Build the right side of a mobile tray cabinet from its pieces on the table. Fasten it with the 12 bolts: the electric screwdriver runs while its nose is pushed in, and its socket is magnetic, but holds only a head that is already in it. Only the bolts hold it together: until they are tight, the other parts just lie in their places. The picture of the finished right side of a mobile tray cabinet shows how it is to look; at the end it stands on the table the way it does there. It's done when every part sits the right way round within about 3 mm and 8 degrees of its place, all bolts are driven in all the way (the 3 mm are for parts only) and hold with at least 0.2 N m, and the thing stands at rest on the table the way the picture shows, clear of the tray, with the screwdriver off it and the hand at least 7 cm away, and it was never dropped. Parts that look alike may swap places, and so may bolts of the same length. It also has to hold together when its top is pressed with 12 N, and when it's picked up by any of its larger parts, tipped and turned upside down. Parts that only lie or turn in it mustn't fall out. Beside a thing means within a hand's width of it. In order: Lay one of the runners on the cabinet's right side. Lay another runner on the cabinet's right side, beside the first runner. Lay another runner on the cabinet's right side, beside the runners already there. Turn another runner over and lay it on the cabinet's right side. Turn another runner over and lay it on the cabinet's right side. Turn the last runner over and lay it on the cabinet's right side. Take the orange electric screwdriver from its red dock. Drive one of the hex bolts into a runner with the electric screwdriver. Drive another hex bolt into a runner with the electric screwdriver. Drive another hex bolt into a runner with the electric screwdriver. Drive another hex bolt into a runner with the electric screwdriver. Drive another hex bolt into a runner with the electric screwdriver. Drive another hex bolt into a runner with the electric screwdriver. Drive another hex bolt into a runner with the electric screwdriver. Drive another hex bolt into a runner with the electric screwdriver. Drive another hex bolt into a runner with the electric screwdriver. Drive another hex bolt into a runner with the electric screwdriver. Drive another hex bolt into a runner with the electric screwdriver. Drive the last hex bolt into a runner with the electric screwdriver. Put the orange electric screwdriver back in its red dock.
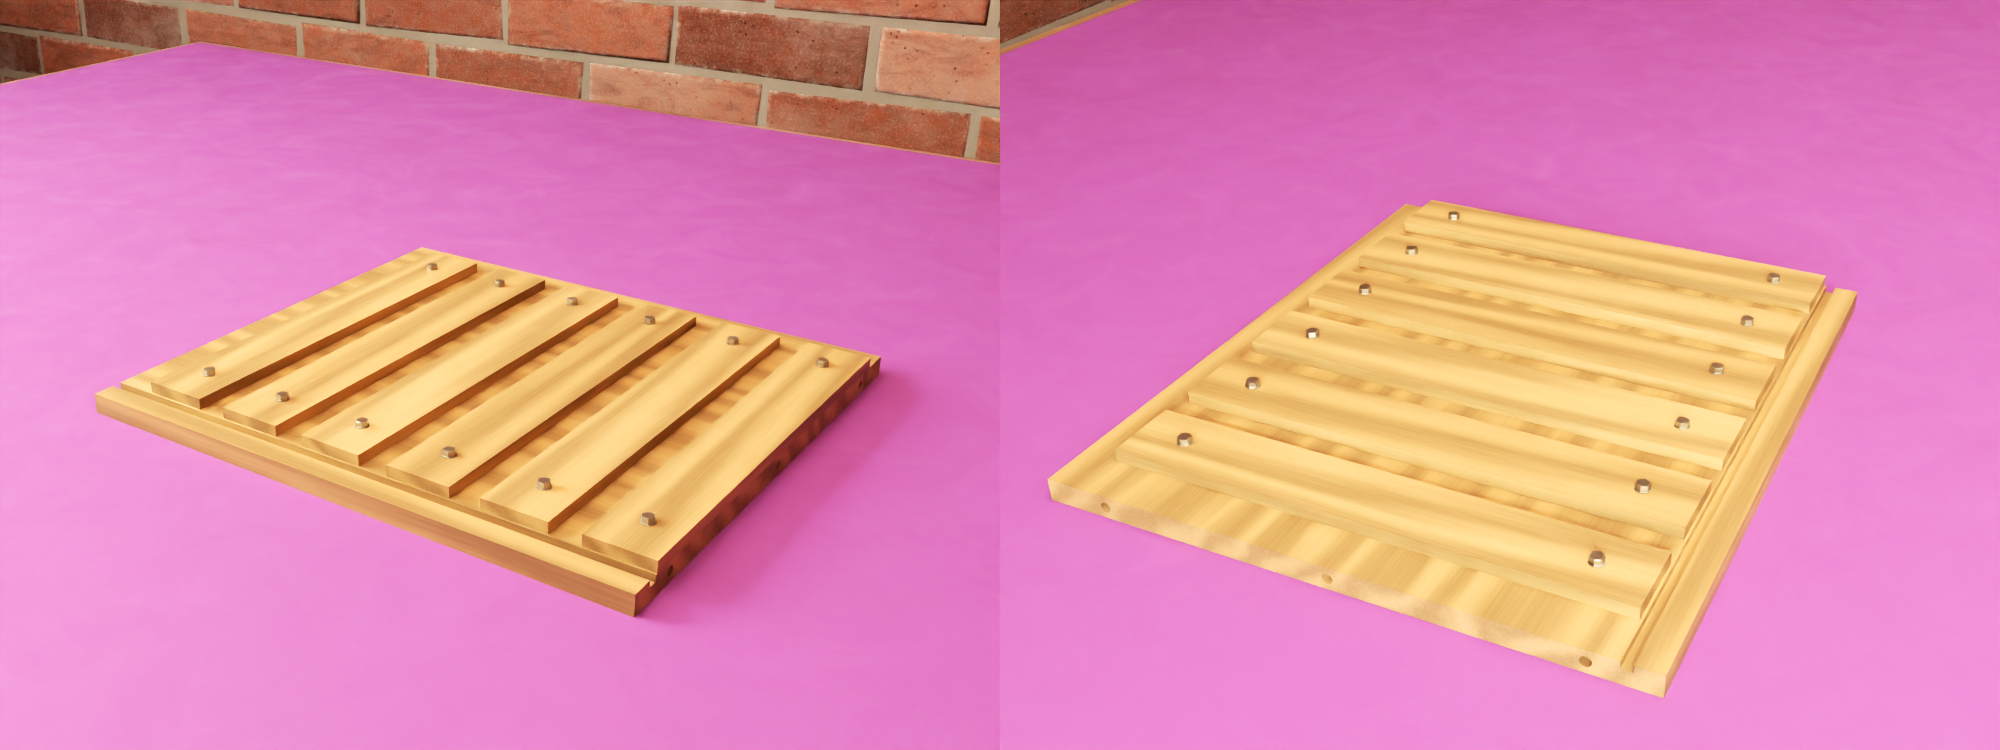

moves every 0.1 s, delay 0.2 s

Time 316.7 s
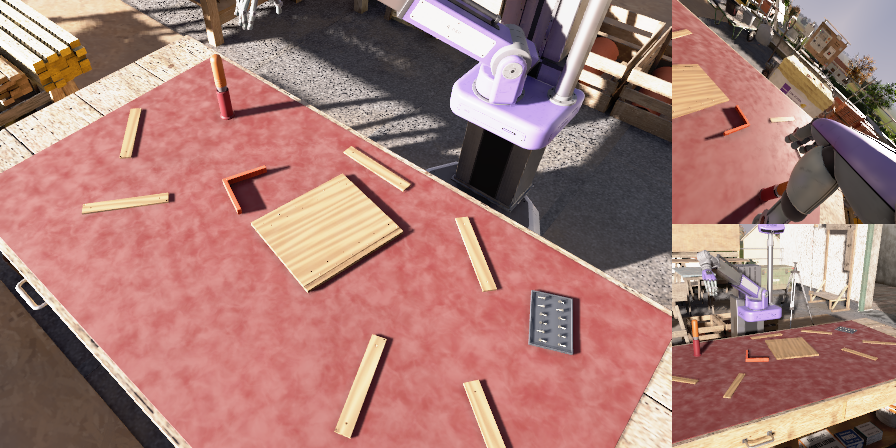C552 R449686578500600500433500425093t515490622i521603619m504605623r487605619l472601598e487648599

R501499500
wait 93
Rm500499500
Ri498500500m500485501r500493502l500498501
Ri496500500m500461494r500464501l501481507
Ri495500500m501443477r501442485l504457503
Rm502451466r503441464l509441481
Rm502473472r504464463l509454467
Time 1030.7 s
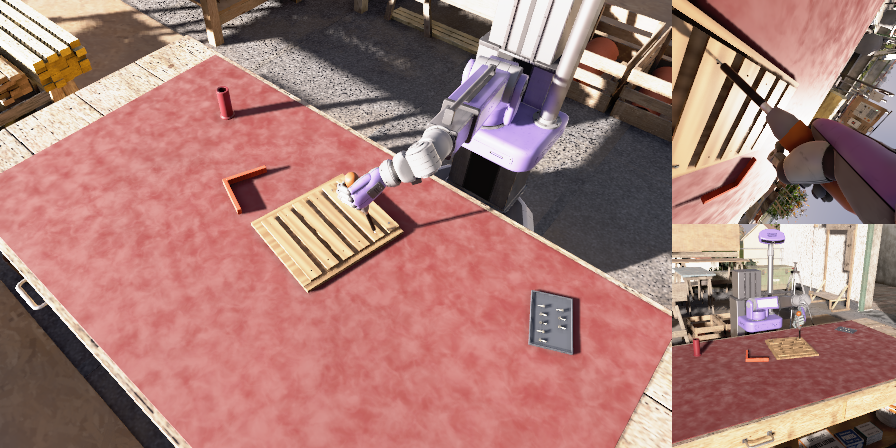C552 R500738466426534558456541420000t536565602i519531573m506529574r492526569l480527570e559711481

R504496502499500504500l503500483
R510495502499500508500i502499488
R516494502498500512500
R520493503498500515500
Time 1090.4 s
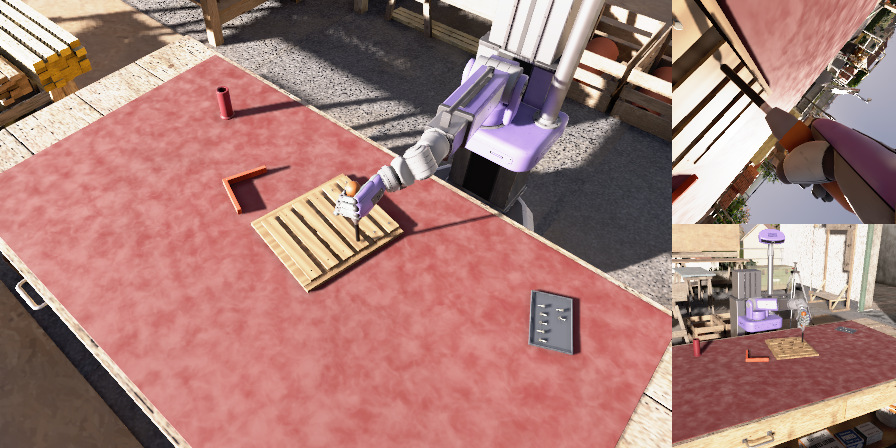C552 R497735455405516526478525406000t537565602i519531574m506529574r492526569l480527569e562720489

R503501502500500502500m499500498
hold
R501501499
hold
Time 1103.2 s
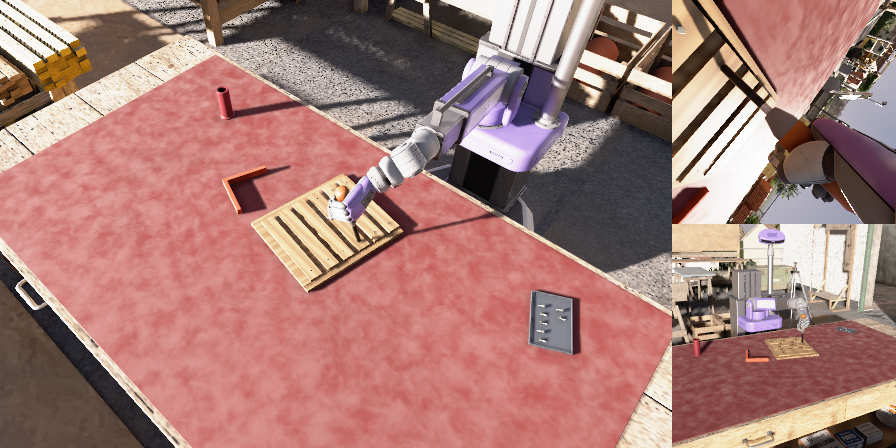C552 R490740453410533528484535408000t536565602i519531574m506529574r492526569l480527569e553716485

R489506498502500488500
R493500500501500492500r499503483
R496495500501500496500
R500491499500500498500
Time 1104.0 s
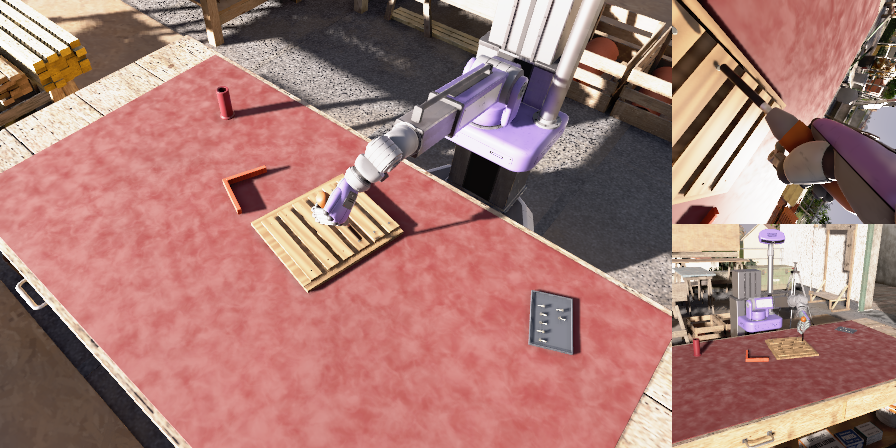C552 R486741450418550529495543410000t536565602i519532573m506529574r491526569l480527569e541707479

R543488476499490500500
R546490475499489500500
R547492476499488500500
R548495476499488500500
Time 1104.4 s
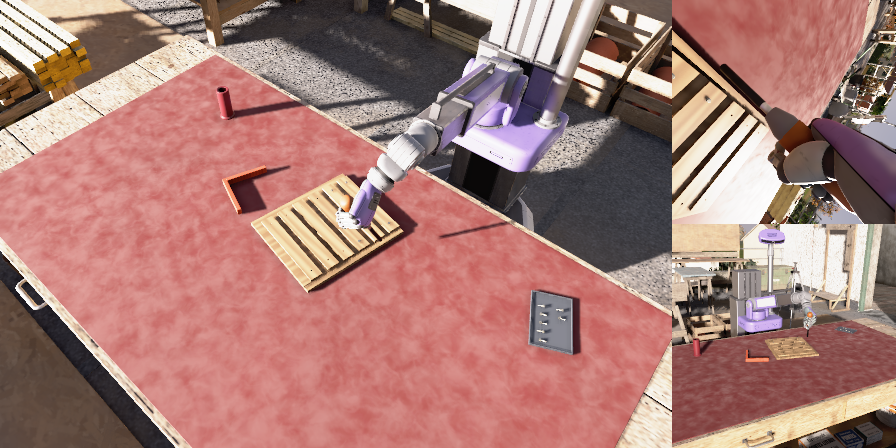C552 R500737442415550519505542409000t536565602i519531573m506528574r492526569l480527569e550705478

R549498476499488500500t498505497m500500498
R550499476499488499500
R549498477499488499500
R548496477499489499500r500503483
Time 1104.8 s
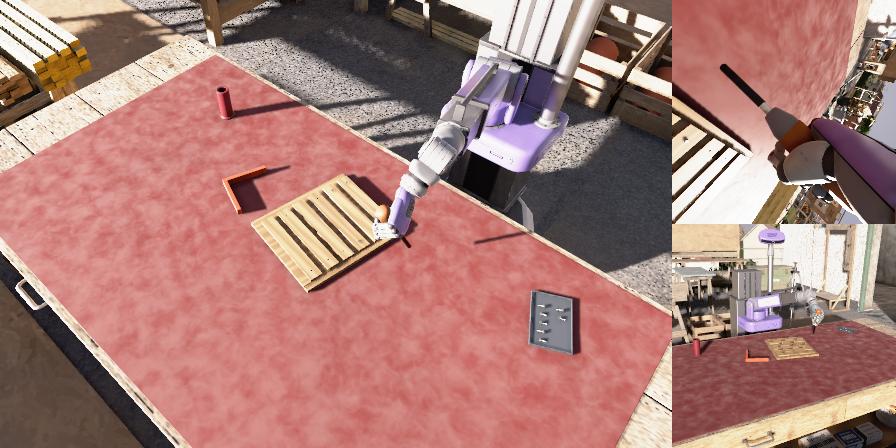C552 R519736432413549504519541411000t536565602i519531573m506529574r492526569l480527569e564704475

R547496476499489500500
R548497476499489500500i502499487
R550498477499489500500
R551499478499489499500
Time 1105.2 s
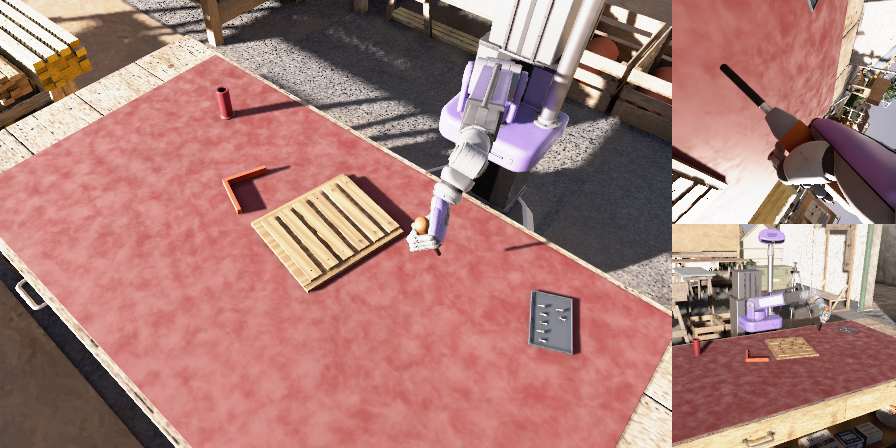C552 R541736420413548489533541415000t536565602i519531573m506529574r492526569l480527569e581704471

R552502478499488499500
R552502479499488499500t498505497
R552501479499489500500
R551499478499489500500
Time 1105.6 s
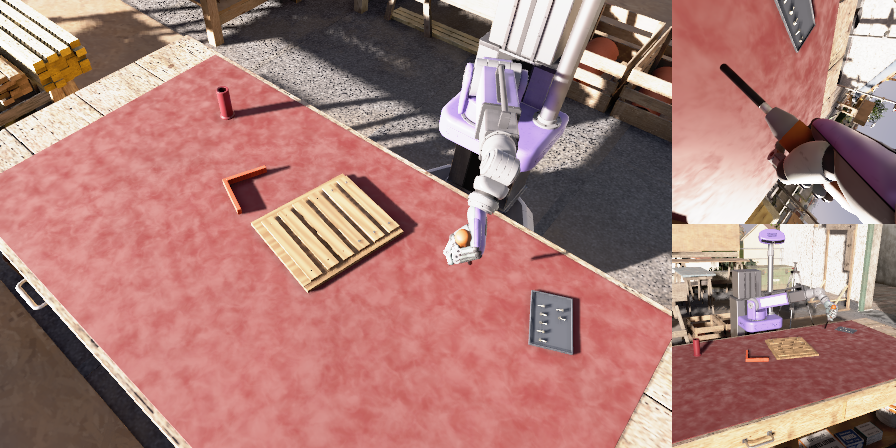C552 R561736411415547475546540421000t536565602i519531573m506529574r492526569l480527569e594705467

R551500478499489500500i501499488
R550501479499489499500
R550501480499489499500
R550501481499489499500
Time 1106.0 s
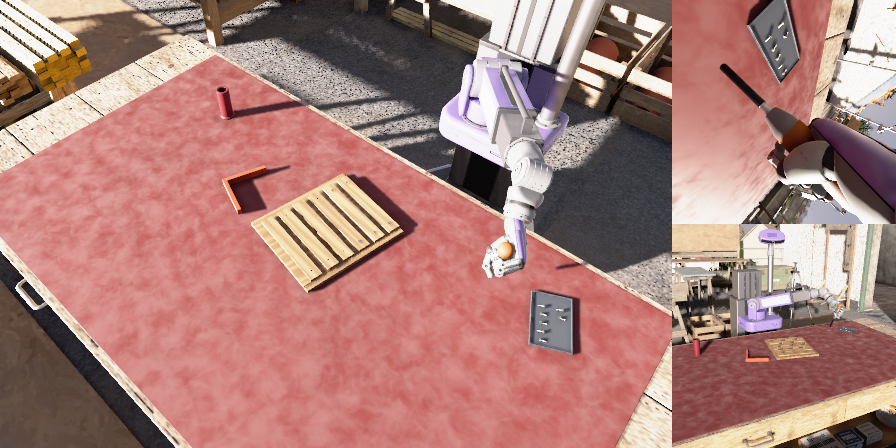C552 R582737402419546463556540427000t536565602i519531574m506529574r492526569l480527569e608706463

R550502482499488500500m500501498
R548504483499489500500i500499487
R545506485499490499500
R536508488499492499500
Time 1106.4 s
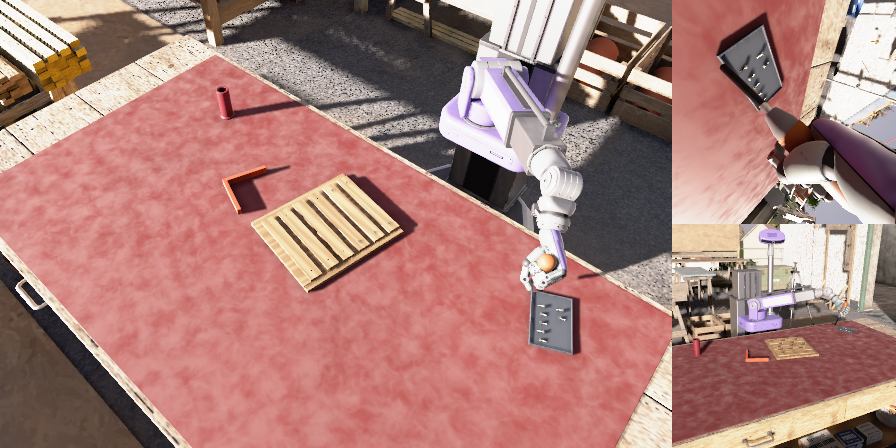C552 R602738394425545451566539436000t536565602i519531573m506529574r492526569l480527569e620708459

R523509492499494499500
R511507497
R504503499m500500498
R501500501
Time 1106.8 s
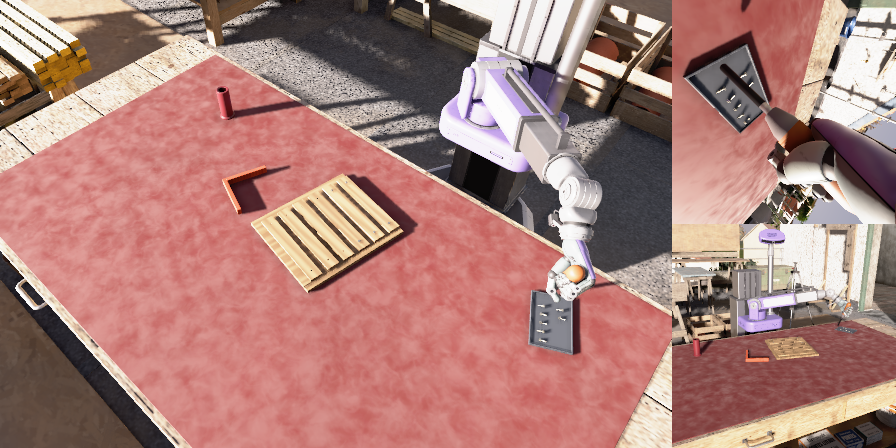C552 R612742390429544445571539441000t536565602i519531573m506529574r492526569l480527569e626711457

Ri501499488
Rr500503484
hold
R500498501501500499500m500499498
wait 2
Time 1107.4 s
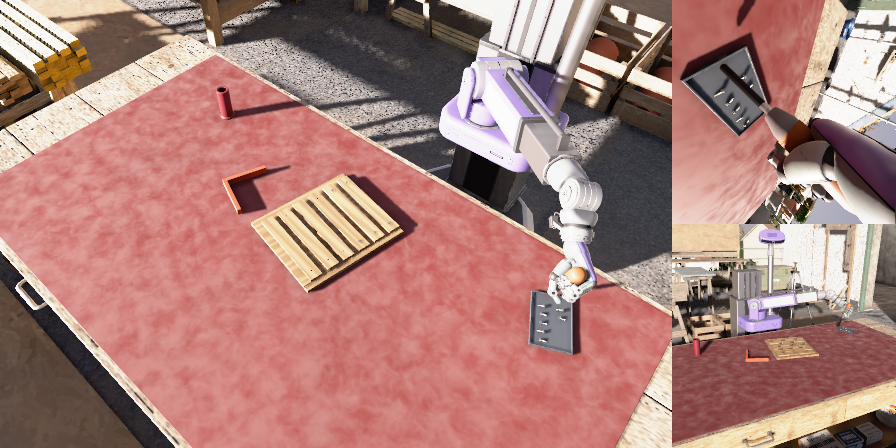C552 R613743390430544444571538441000t536565602i519531573m506529574r492526569l480527569e626712457

Rl503500483
hold
Rm500500497
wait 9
Rm500500498
R498497502499500500500
R497496503497500500500
R496494505493499500500
R495493506490499499500
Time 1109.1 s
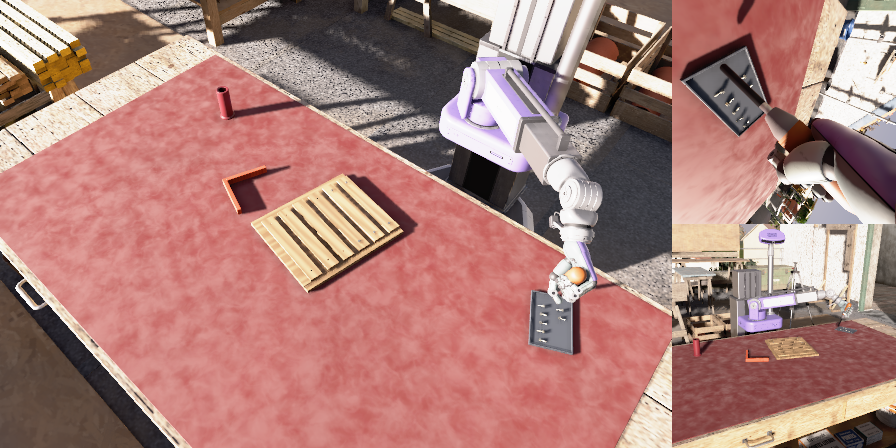C552 R613742390430544444571538441000t536565602i519531573m505529574r492526569l480527569e626711457

R493491508487499499500
R492490510484498500500
R492491512483498500500
R492492513484498500500
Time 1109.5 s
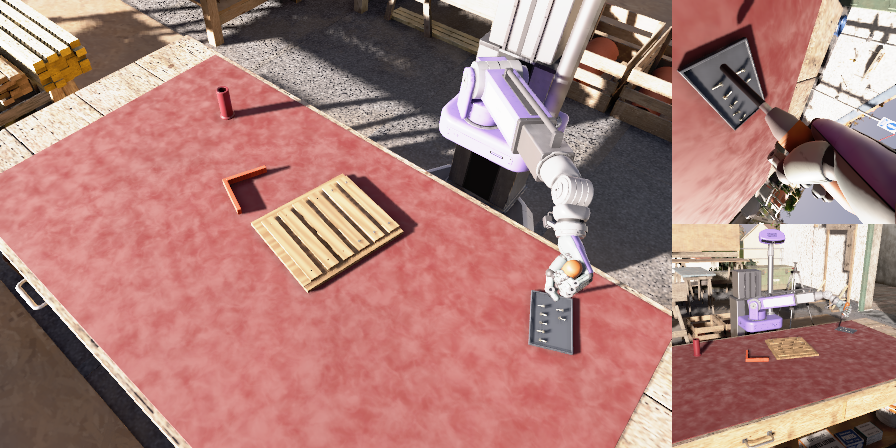C552 R611740391431536437572529437000t536565602i519531573m505529574r492526569l480527569e623716465

R493494510486499500500
R494495508489499500500
R496498504493500500500r499503484
R498500502
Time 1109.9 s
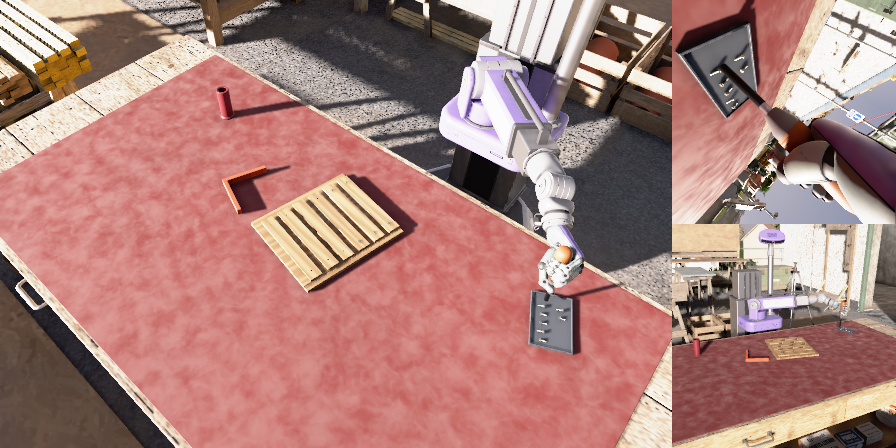C552 R608737395432521430574515434000t536565602i519531573m505529574r492526569l480527569e620722474

R499501501
R500500501
Rr500503484
Rl503500484
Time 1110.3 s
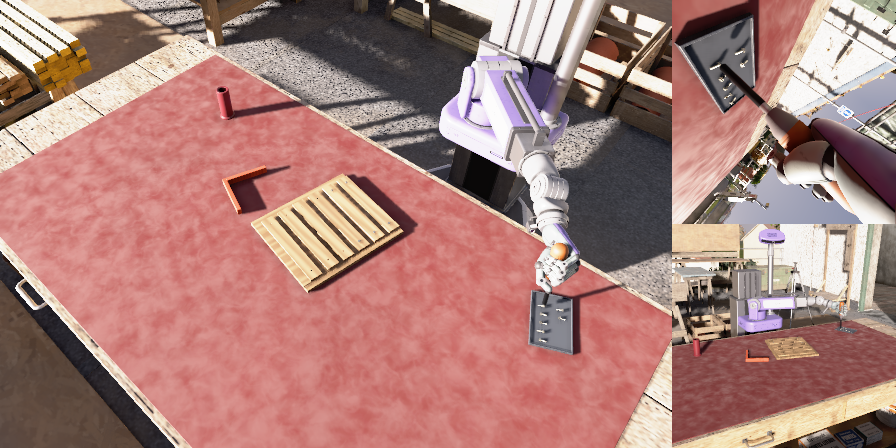C552 R607737395432518429574512433000t536565602i519531573m505529574r491526569l480527569e620724474

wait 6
R500499500
R500500499
R501501499
R501501499
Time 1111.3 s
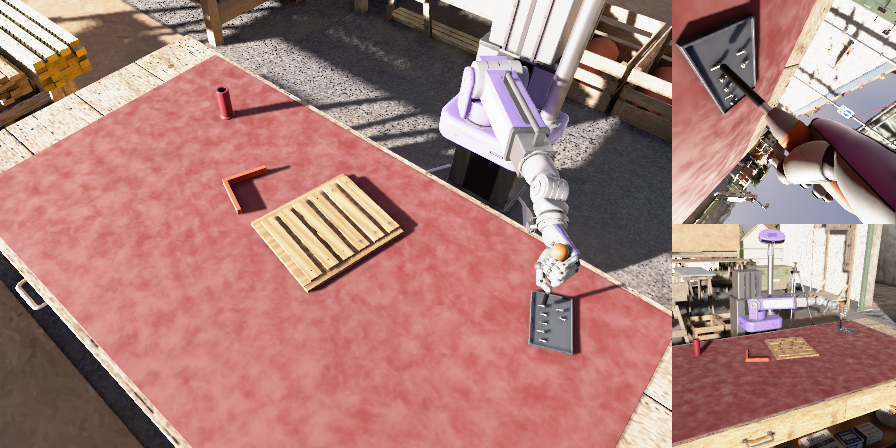C552 R607738395432518429573512433000t536565602i519531573m505529574r492526569l480527569e620725474

R500501500
R499501500
hold
hold
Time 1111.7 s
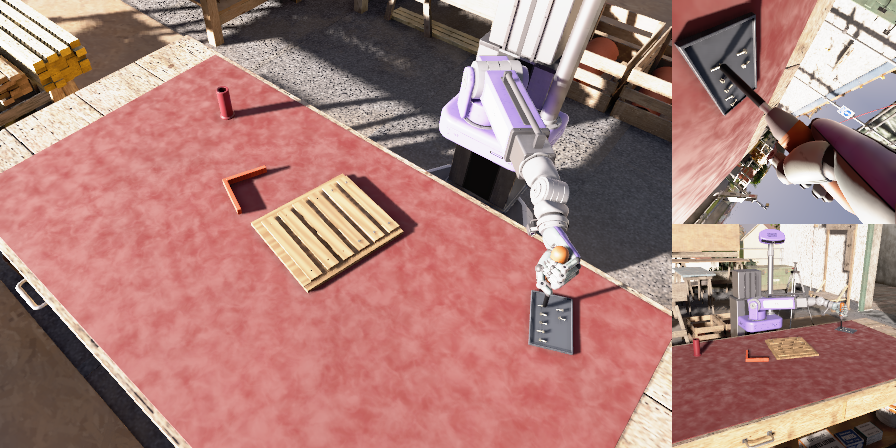C552 R607739394432518429573512433000t536565602i519531573m505529574r492526569l480527569e620725474

hold
hold
R500499501
hold
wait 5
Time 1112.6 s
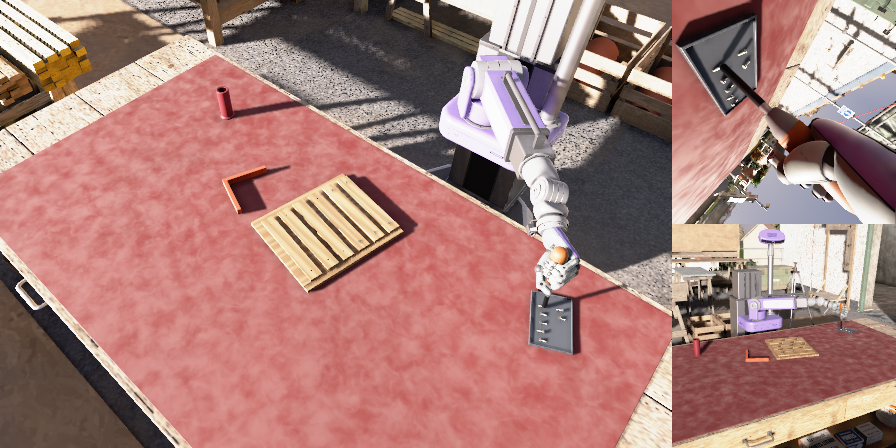C552 R607739394432518429574512433000t536565602i519531573m505529574r492526569l480527569e620725473

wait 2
Rt497505498
hold
R499499502500501500500
R499499503500503500500
R498499506500505500500r500503484
R498498509500507500500
R498498512500507500500
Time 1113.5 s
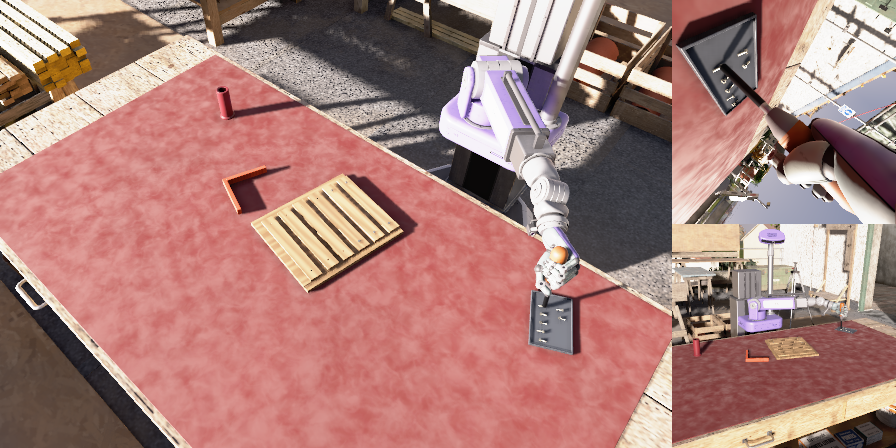C552 R607739395431518430572512432000t536565602i519531573m505529574r492526569l480527569e621725474

R499499512500507500500t498505496
R498499512500507500500
R498499512500507500500
R498498512500507500500m500501498
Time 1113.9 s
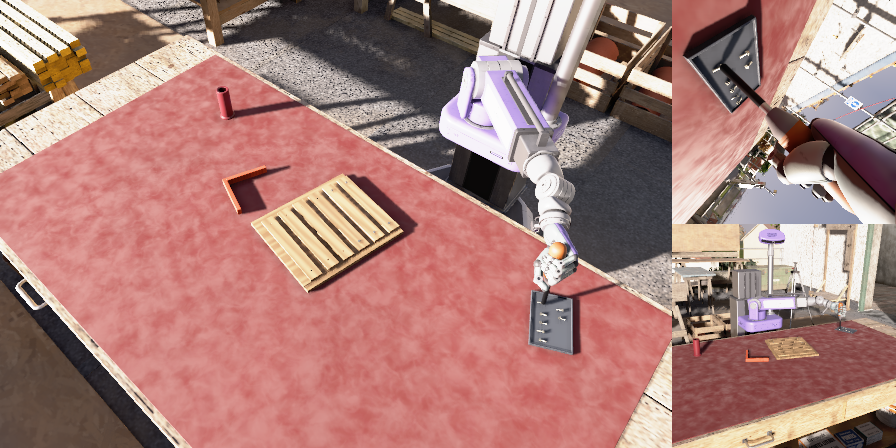C552 R606739399425518436566512426000t536565602i519531573m505529574r492526569l480527569e623726476

R499499512501507500500
R499499512501508500500
R499499512500508500500t498504498m500500498
R499498511500507500500
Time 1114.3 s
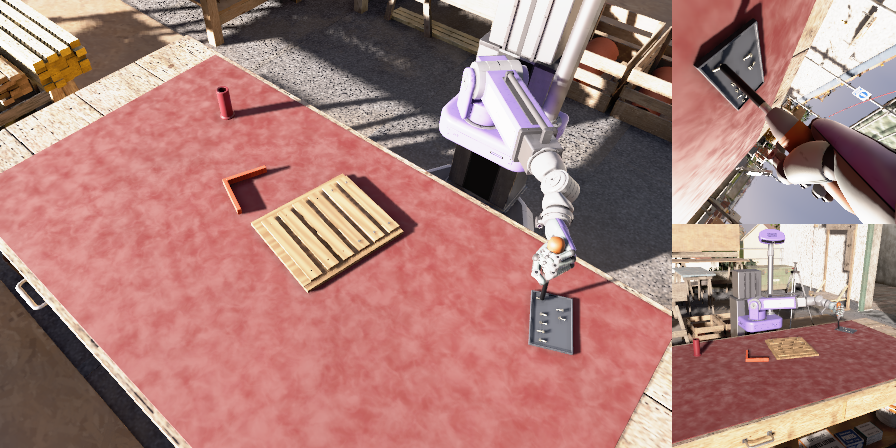C552 R605739404419518444558512419000t536566601i519531573m505529574r492526569l480527569e627726479

R500499509500506500500
R499499508500506500500
R499499507500506500500
R499499507501506500500
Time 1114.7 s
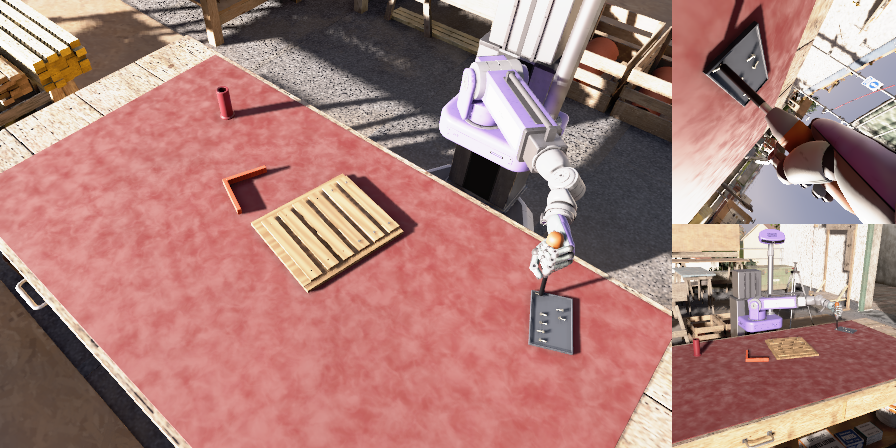C552 R605739408414518452550511414000t536566601i519531573m505529574r492526569l480527569e630726480

R499499506501506500500
R498499505501505500500t498504498m500499498
R498499504
R497499503
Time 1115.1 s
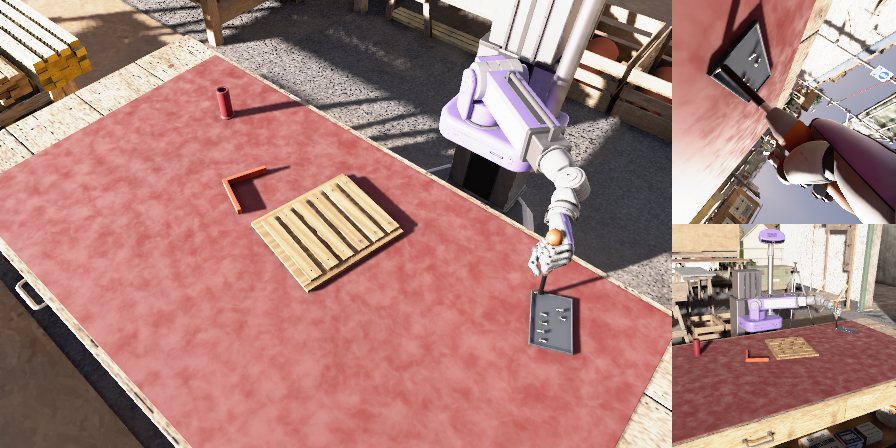C552 R604739410411518458544511411000t536566601i519531574m505529574r492526569l480527569e632726480

hold
R498499501501499500500
hold
hold
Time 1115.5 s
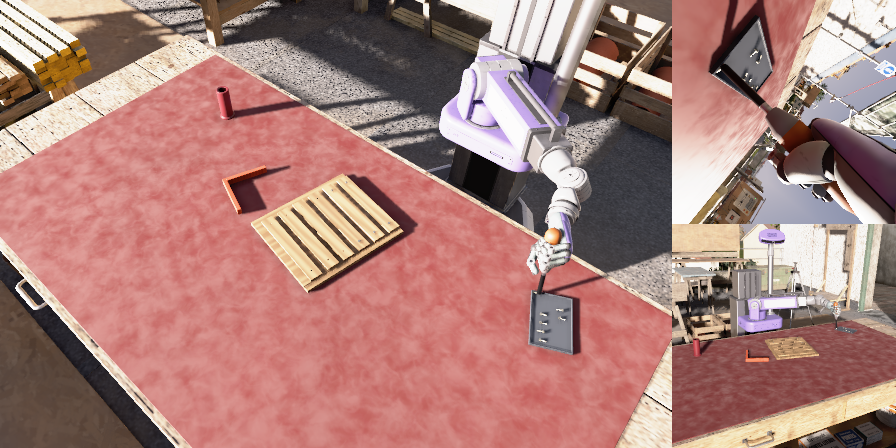C552 R604739411410518461541511410000t536566601i519531574m505529574r492526569l480527569e633726480

hold
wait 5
R500499500
R500498499
R500497499t498504498
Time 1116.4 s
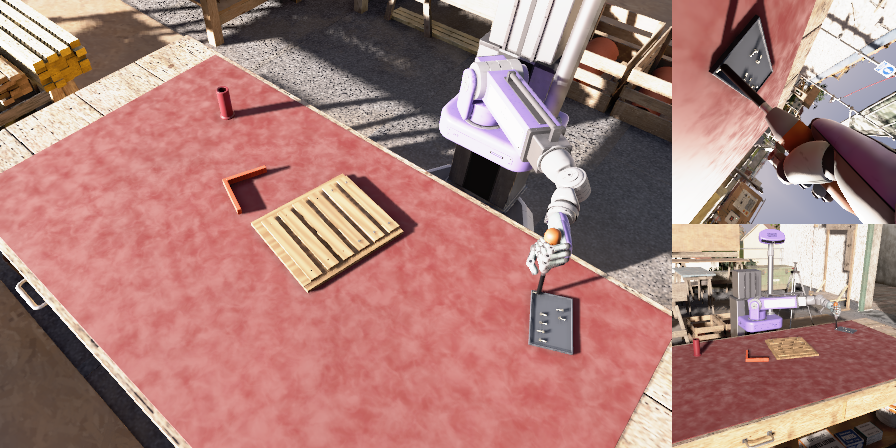C552 R603739411410518460542511410000t536566601i519531573m505529574r492526569l480527569e632726480

R501495500m501500497
R503494497503499502500
R505493493506498503500
R508494488510496506500
